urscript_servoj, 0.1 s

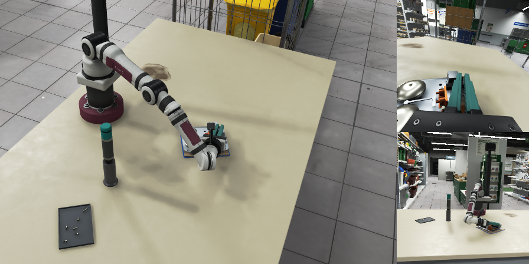R joints 21 93 34 14 132 -6, 472 46 811, -14 97 -20, 99 15 6, 6. Camera 786 -1160 1820, -24 73 -64, 93 36 7
servoj([0.3581, 1.6243, 0.5935, 0.2455, 2.3119, -0.1063])
rq_move(236)

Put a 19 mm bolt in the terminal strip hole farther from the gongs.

servoj([0.3599, 1.6313, 0.5821, 0.2415, 2.3177, -0.1067])
rq_move(255)
